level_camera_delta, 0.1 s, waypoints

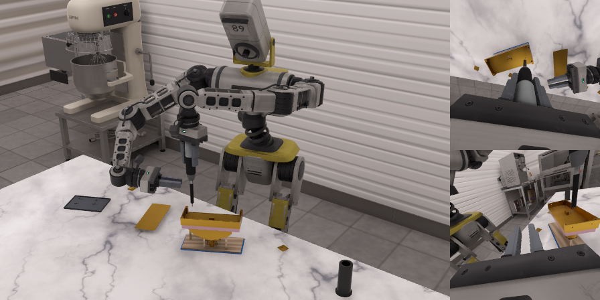R -176 880 1691, 99 10 -11, -11 1 -99, 16. L -120 734 1558, 0 100 -1, -77 1 63, 30. Base. Camera 1031, -1 41 91, 100 2 0

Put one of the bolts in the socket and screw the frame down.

R500500500499500501500 L500504500500501500470 B500500500
